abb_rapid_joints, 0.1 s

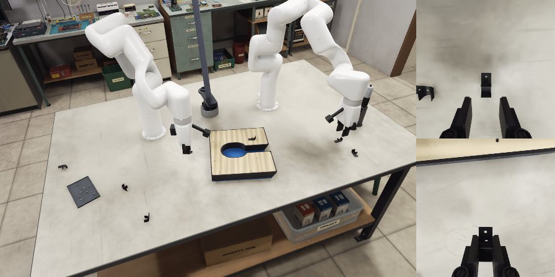R joints 52 -21 -34 157 -18 43 -35, 358 -224 108, 0 -1 -100, 93 -37 0, 16. L joints 19 13 -42 133 15 38 -127, 471 502 72, 0 0 -100, -100 6 0, 34. Camera 1276 -384 923, -74 21 -64, 32 95 -6
T_ROB_R: MoveAbsJ [51.7,-21.3,-33.5,156.7,-17.6,42.9,-35.1], vmax, fine, tool0;
T_ROB_R: g_MoveTo 15.7;
T_ROB_L: MoveAbsJ [19.0,13.4,-41.6,133.0,14.6,38.0,-126.9], vmax, fine, tool0;
T_ROB_L: g_MoveTo 33.9;

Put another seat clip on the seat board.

T_ROB_R: MoveAbsJ [57.8,-21.1,-30.0,157.9,-15.5,41.4,-29.1], vmax, fine, tool0;
T_ROB_R: g_MoveTo 9.2;
T_ROB_L: MoveAbsJ [17.9,15.3,-40.3,133.1,16.9,36.2,-128.5], vmax, fine, tool0;
